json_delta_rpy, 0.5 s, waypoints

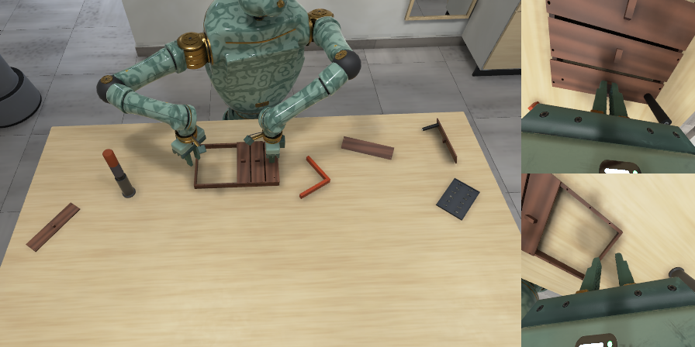R 435 -332 119, 1 0 -100, 57 -82 0, 26. L 457 -53 42, -1 0 -100, -97 25 1, 7. Base. Camera 1290 -331 1190, -55 16 -82, 29 96 -1

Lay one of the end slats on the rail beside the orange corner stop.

{"right": {"position": {"x": 0.0, "y": 0.0, "z": 0.2}, "rotation": {"roll": 0.0, "pitch": -0.1, "yaw": 0.0}}, "left": {"position": {"x": 0.0, "y": -0.6, "z": -1.0}, "rotation": {"roll": 0.0, "pitch": 0.0, "yaw": -0.5}, "grip": 0.00}, "base": {"forward": 0.0, "left": -0.1, "turn_left": 0.0}}
